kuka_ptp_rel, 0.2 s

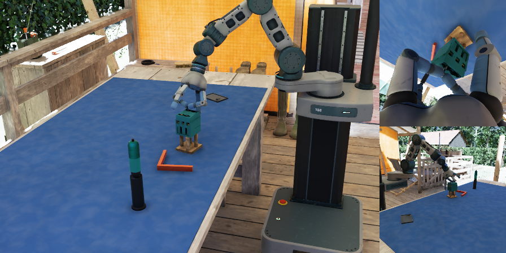R joints 65 7 22 114 -28 23 -130, 406 -507 155, 50 -14 -86, 26 97 0, 3, tips 0 -10 127, 98 0 156, 0 11 127, -97 0 156. Torso joints 572. Base. Camera 1998 70 823, -86 -31 -40, -32 95 -3

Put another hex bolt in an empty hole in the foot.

PTP_REL {A1 0.07, A2 0.04, A3 0.16, A4 0.21, A5 -0.29, A6 -0.46, A7 -0.08}
GRIP(0.0)
